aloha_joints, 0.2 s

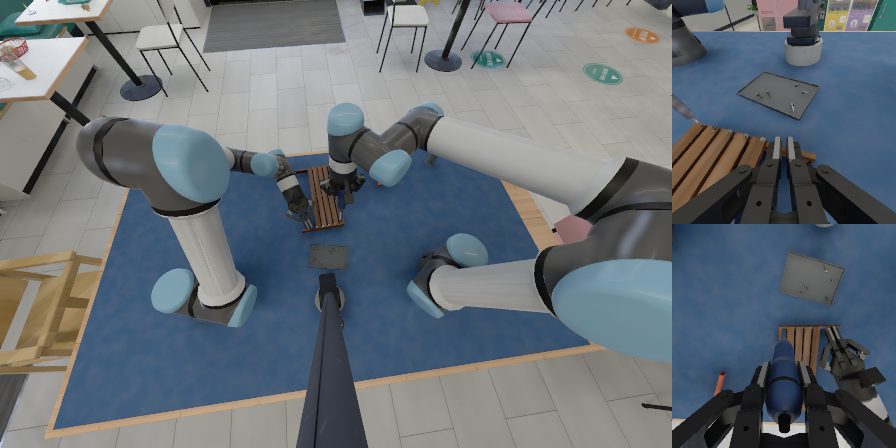R joints 37 -12 117 105 90 35, 288 -78 239, 0 0 -100, -5 100 0, 30. L joints 19 26 114 89 55 19, 299 53 42, -79 -33 -52, -34 94 -8, 5. Camera -99 -8 842, 43 -6 -90, -13 -99 0
[0.327, 0.454, 1.995, 1.556, 0.968, 0.329, 0.06, 0.651, -0.216, 2.042, 1.827, 1.572, 0.604, 0.35]

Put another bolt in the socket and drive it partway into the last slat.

[0.328, 0.457, 2.003, 1.578, 0.966, 0.330, 0.09, 0.652, -0.215, 2.041, 1.826, 1.572, 0.604, 0.00]
